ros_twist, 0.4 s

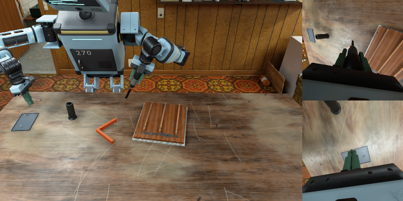R 490 -256 892, 2 18 -98, 100 0 2, 2. L 418 291 987, -4 -43 -90, 8 90 -43, 36. Base. Camera 1488 387 1587, -83 -1 -56, -1 100 0

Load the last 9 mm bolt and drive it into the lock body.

right_twist: {linear: {x: -0.038, y: 0.224, z: 0.006}, angular: {x: 0.28, y: -0.01, z: -0.08}}
right_gripper: {position: 0.000}
left_twist: {linear: {x: 0.069, y: -0.213, z: 0.045}, angular: {x: -0.57, y: 0.06, z: -0.01}}
left_gripper: {position: 0.000}
cmd_vel: {linear: {x: 0.000, y: 0.000}, angular: {z: 0.000}}
